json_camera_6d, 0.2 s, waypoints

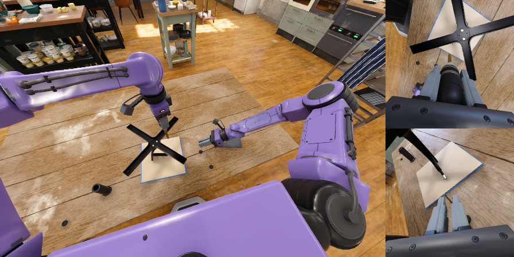R 48 85 727, -85 37 39, 12 -57 81, 13. L -115 -26 491, 0 56 83, -52 -71 48, 35. Base. Camera 751, 0 -56 -83
{"right": {"position": [0.048, 0.085, 0.727], "rotation": [-0.520, -0.736, -0.434, 0.123, -0.567, 0.814], "gripper": 0.013}, "left": {"position": [-0.115, -0.026, 0.491], "rotation": [-0.854, 0.434, -0.287, -0.520, -0.709, 0.476], "gripper": 0.035}, "base": [0.000, 0.000, 0.000]}

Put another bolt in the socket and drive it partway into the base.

{"right": {"position": [0.066, 0.085, 0.743], "rotation": [-0.571, -0.787, -0.231, 0.273, -0.448, 0.851], "gripper": 0.016}, "left": {"position": [-0.152, -0.020, 0.487], "rotation": [-0.727, 0.572, -0.380, -0.687, -0.604, 0.405], "gripper": 0.025}, "base": [0.000, 0.000, 0.000]}
